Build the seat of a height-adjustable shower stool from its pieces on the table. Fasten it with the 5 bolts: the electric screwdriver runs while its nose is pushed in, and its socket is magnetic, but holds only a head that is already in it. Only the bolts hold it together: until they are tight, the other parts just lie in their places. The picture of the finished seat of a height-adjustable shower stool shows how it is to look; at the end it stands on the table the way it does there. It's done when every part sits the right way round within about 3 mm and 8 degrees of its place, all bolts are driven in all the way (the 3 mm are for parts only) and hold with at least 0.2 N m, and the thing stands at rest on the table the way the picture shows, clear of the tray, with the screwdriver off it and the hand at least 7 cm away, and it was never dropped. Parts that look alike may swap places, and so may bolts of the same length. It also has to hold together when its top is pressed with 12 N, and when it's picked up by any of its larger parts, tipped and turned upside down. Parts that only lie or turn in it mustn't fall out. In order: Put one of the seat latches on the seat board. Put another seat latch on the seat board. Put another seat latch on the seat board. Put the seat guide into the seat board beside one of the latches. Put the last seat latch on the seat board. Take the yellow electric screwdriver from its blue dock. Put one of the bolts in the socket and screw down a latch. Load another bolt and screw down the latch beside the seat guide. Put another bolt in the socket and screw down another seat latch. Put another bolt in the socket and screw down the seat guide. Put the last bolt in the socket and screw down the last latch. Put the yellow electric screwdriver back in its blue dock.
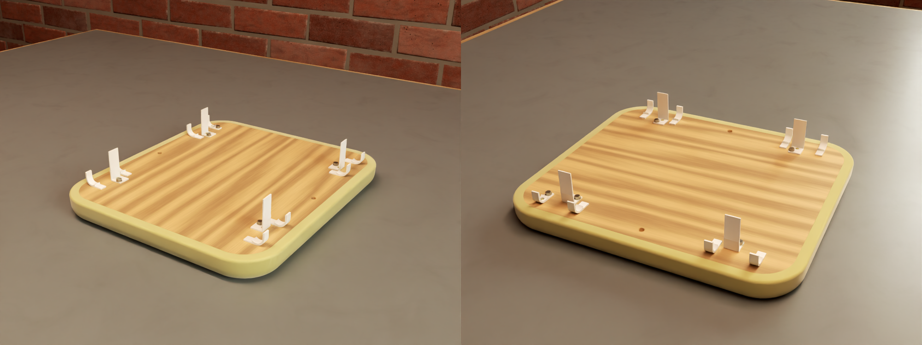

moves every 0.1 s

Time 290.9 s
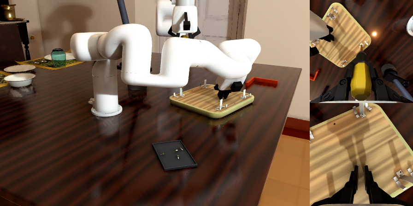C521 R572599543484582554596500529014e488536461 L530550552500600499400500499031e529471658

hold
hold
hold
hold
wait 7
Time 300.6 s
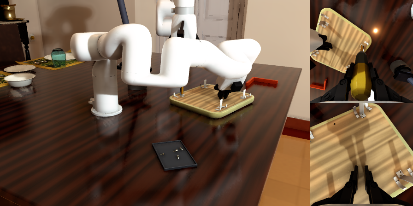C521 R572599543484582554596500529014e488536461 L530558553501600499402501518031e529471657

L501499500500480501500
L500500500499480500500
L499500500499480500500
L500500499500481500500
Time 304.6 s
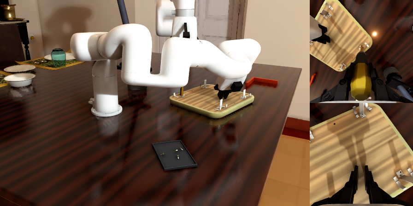C521 R572599543484582554596500529014e488536461 L530560552500600499400500500031e529471656

hold
hold
hold
hold
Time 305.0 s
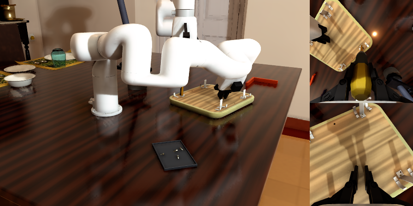C521 R572599543484582554596500529014e488536461 L530560552500600499400500500031e529471656

L500504501
hold
hold
L500504500
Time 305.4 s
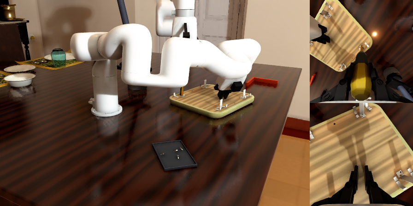C521 R572599543484582554596500529014e488536461 L530560553500600499400500500031e529471656

hold
hold
hold
L500504501
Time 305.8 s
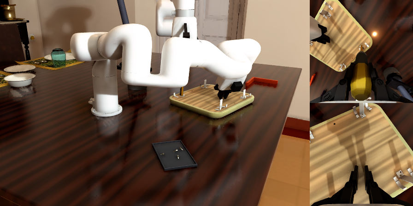C521 R572599543484582554596500529014e488536461 L530560552500600499400500500031e529471656

hold
hold
L500504500
hold
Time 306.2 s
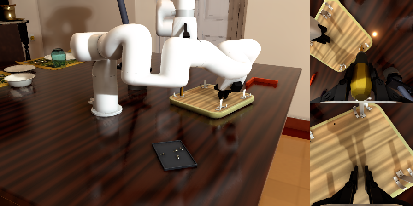C521 R572599543484582554596500529014e488536461 L530561553500600499400500500031e529471656

hold
hold
hold
L500504500
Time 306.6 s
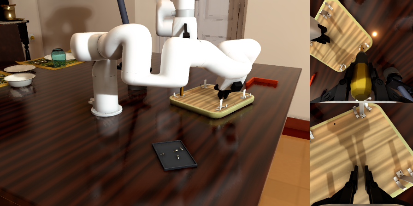C521 R572599543484582554596500529014e488536461 L530561553500600499400500500031e529471656

hold
hold
L500504500
hold
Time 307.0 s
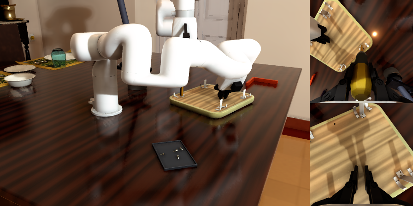C521 R572599543484582554596500529014e488536461 L530561552500600499400500500031e529471656

hold
L500504500
hold
hold
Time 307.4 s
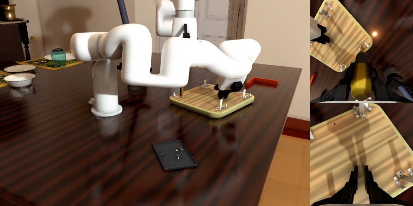C521 R572599543484582554596500529014e488536461 L530561552500600499400500500031e529471656

L500504500
hold
L500505501
hold
